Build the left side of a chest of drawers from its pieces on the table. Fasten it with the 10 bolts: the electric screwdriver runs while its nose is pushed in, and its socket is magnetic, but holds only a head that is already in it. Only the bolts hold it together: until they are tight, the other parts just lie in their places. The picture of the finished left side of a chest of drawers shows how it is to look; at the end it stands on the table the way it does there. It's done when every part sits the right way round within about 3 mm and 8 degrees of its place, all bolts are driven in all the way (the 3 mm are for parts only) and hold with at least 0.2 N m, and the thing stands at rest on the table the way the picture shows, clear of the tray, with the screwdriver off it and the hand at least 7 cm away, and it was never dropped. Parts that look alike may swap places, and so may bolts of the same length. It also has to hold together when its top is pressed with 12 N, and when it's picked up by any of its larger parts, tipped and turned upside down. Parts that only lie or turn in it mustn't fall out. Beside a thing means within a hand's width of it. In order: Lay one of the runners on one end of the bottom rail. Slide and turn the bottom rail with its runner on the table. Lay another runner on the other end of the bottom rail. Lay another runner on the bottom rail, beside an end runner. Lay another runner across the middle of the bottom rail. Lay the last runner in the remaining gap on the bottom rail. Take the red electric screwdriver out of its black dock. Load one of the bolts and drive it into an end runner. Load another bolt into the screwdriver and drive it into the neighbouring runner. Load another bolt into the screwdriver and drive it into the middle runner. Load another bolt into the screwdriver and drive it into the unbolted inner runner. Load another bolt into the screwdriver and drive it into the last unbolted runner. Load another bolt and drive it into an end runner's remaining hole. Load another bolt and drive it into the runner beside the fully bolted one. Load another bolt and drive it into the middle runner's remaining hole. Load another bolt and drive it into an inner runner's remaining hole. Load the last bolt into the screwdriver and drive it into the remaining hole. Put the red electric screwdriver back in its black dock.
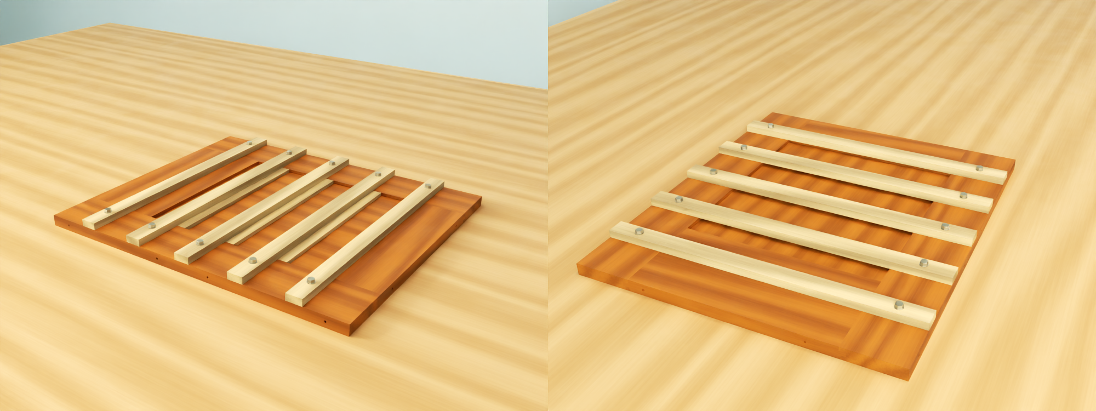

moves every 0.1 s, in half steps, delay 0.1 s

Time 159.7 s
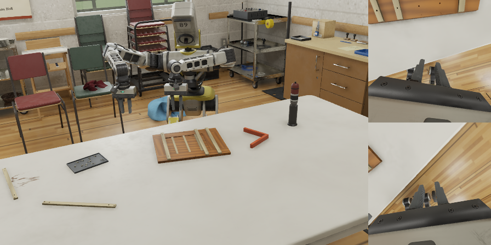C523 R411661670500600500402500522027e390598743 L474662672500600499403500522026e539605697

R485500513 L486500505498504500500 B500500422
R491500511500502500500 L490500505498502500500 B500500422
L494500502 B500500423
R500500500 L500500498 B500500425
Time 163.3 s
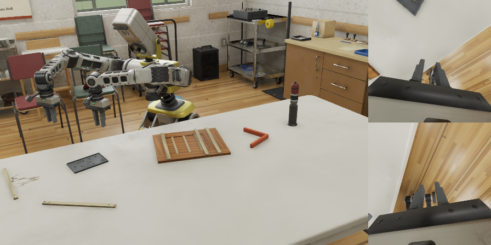C523 R337661637501600501410500544027e344601704 L400662625499600499410500544026e475604625

R519500479500494500500 L521500491500494500500 B517501567
R519500481498494500500 L520500493500494500500 B518501572
R521500483498494500500 L520500495500494500500 B519501575
R517500487500496500500 L516500499 B519501578
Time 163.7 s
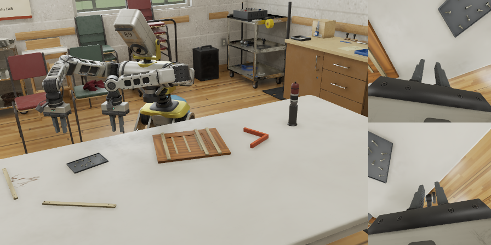C523 R362661605501600500402501519027e353602672 L425662609499600498402500520026e499604626

R512500491500498500500 L512500497500498500500 B520502580
R512500495 L510500499500498500500 B520502581
R508500498500498500500 L506500500 B520502580
R502500500 B520501579
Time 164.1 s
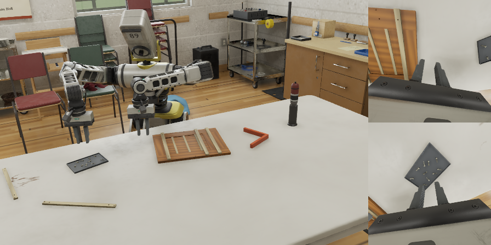C523 R395661578501600501400501493027e370603640 L455663598500600498400500494026e522604633

R498498500 L498500500 B519501578
R494500500 L494500500 B518501575
R490498503498502500500 L492500500 B518501570
R484500503498504500500 L490500497502502500500 B517501565
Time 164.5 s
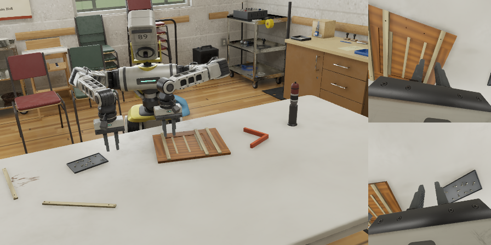C523 R429661561500600501405501470027e389603617 L482662595500600498404500471026e539604644

R480500501500504500500 L486500495502504500500 B515501560
R478500501500504500500 L484500495500506500500 B513501554
R474500502500506500500e478490505 L482500493498506500500 B512501547
R470500500500506500500 L477500489500506500500 B510500540
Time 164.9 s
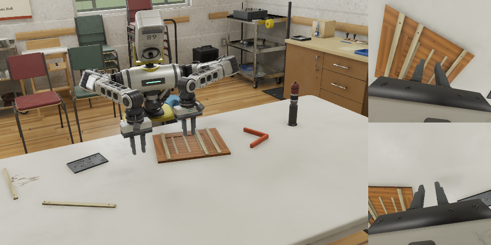C523 R455661554500600501410500455027e402601603 L502663596500600498410500456026e547604652

R466500498500506500500 L475500487500506500500 B508500532
R462500498500508500500 L473498488500506498500 B505500523
R462500498500508500500 L473498486500508498500 B503500514
R460498498500508500500 L471500486500508500500
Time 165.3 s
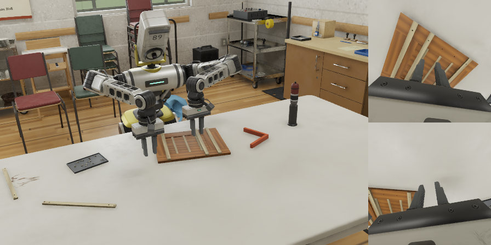C523 R460661552500600501412500453027e404600598 L506662595501600499411500454026e547604654

R462500498500508500500 L473500486500508500500e475496485
R470500500 L477500489500506500500
R482500499500502500500 L488500495
L496500498
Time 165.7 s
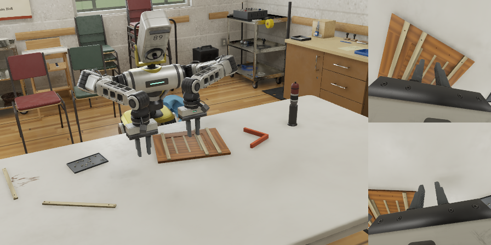C523 R453661551500600501410500457027e398600598 L501662592501600499409500458026e543604651

R498500500 L498500498
hold
hold
hold
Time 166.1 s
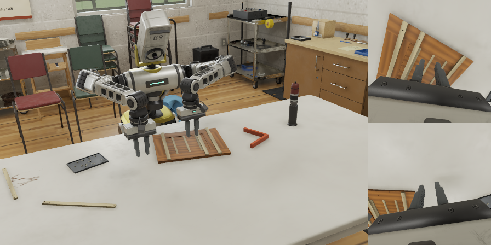C523 R452661551500600501410500457027e398599598 L500662592501600499409500458026e542604651

hold
L500500500
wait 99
R496500496498502500540
R481502483494506500540
R464502464490510501538
R445502445486516501500
R432502432480522501500
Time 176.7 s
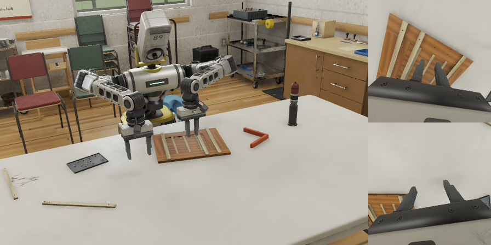C523 R447661546499600495407498462070e394600598 L500662592501600499409500458026e542604651

R425502426478524501500e464518498
R423502424478524499500
R421504425478524497500
R421504427476524497500
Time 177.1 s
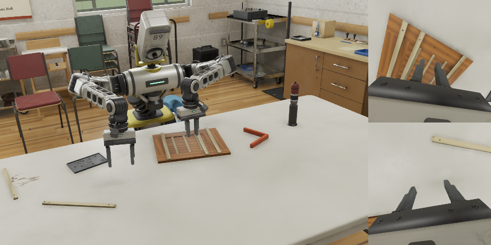C523 R430662530497598480402493481070e387604598 L500662592501600499409500458026e542604651

R423504426476522497500e476524499
R425504426476522495500
R423506424476522495500
R425506426478522495500
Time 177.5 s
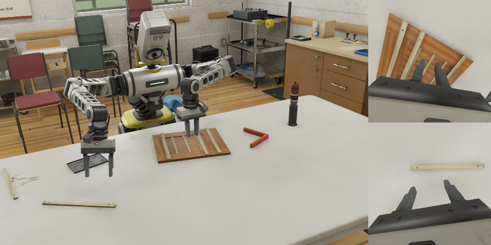C523 R413663513495593463400495499070e383609597 L500662592501600499409500458026e542604651

R430520434480520493500
R443534445482516493500
R466542466488508497500
R491540487
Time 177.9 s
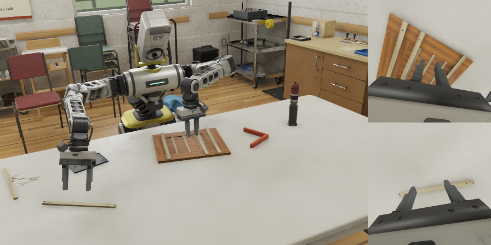C523 R399669500493587451401500513070e383616596 L500662592501600499409500458026e542604651

R502522498498500500500
R502506500
hold
hold
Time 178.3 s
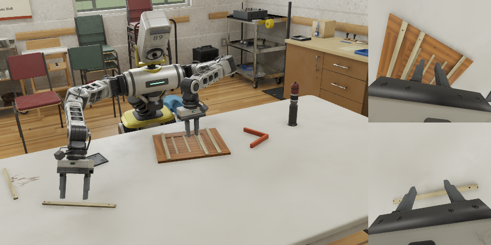C523 R399672499493587450401500513070e383617596 L500662592501600499409500458026e542604651

hold
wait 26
R500506500
R500524498
R500536498
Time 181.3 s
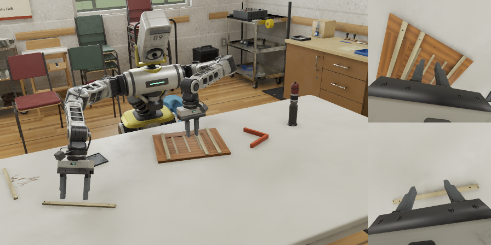C523 R399674499493587450401500513070e384618595 L500662592501600499409500458026e542604651

R500534498
R498528500
R500524500
R500520500
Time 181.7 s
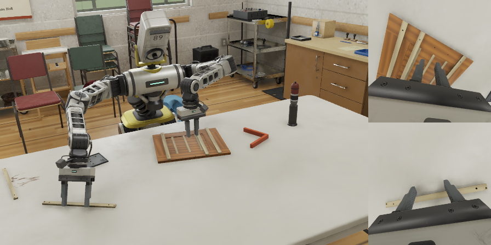C523 R399681499493587451401500513070e384621595 L500662592501600499409500458026e542604651

hold
hold
R500504502502500500500
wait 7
R500504508
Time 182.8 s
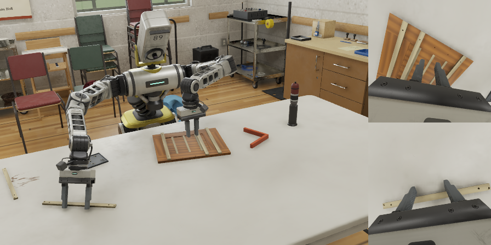C523 R399682499493587450401500513070e384622595 L500662592501600499409500458026e542604651

R503506520
R504506534
R507506546
R507508556e449486521
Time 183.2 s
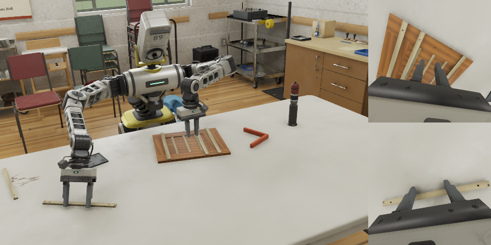C523 R400682503493586449401500513070e377618597 L500662592501600499409500458026e542604651

R508508562
R508508564e447498525
R508508564
R506506562
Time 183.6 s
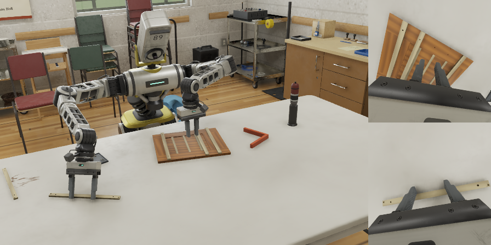C523 R401682516493586450401500513070e366617603 L500662592501600499409500458026e542604651

R506506560
R505506548
R504504536
R503496518
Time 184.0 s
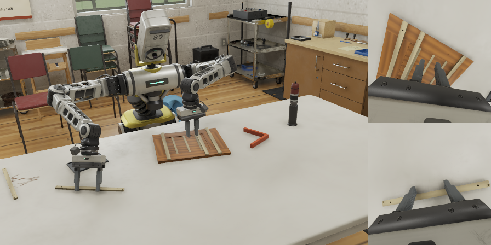C523 R403682526493586450401500513070e360616607 L500662592501600499409500458026e542604651

R500484500
R498464492
R500450494
R500456498
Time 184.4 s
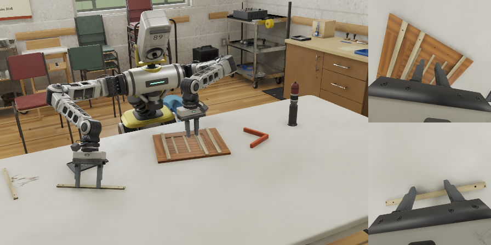C523 R403676527493587451401500513070e360614607 L500662592501600499409500458026e542604651

R500468500
R500482500
hold
hold
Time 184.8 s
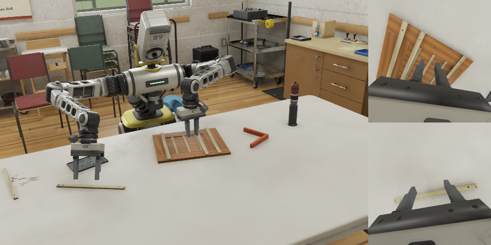C523 R403670527493587451401500513070e359613608 L500662592501600499409500458026e542604651

hold
hold
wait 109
R500500500502494504500
R500498502509480510500
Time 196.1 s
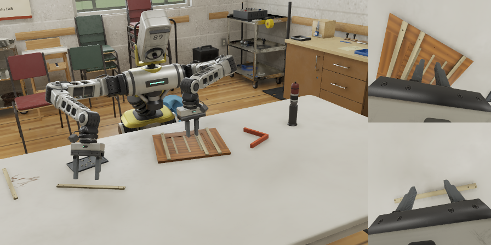C523 R403670527493587451401499511070e359613608 L500662592501600499409500458026e542604651

R500494504517462517500
R500490508523444523500
R503490510528434526460
R503490510530428524500
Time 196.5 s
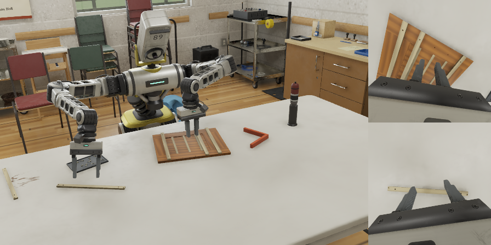C523 R403668528495594466408483465049e363612606 L500662592501600499409500458026e542604651

R503488510529424520500
R501488510527424516500
R501488510527422514500
R501490510527422510500
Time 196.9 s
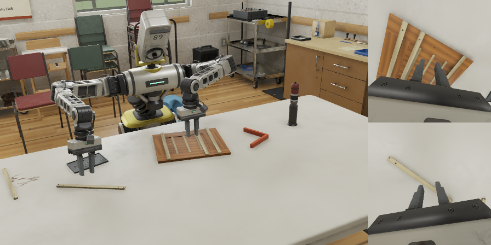C523 R403666530498598483439485422030e368611602 L500662592501600499409500458026e542604651

R503498510526424504500
R503516510522430503500
R500532508516450501500
R498536504508476500500
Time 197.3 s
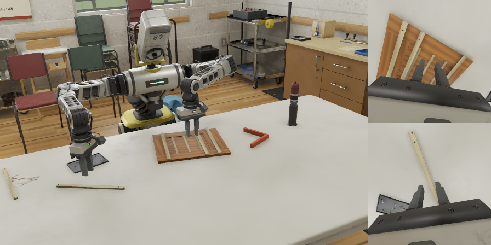C523 R404669532500600499484499401030e375614599 L500662592501600499409500458026e542604651

R498528500
hold
hold
hold
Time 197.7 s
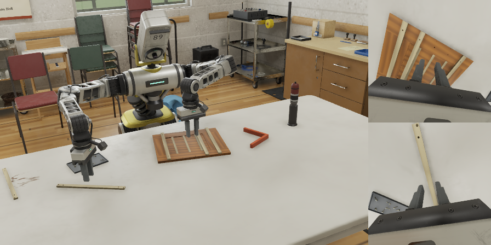C523 R403673532500600500487500401030e375615599 L500662592501600499409500458026e542604651

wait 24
R500506500
R500520500e504500498
R500532500
R500534500502498502500
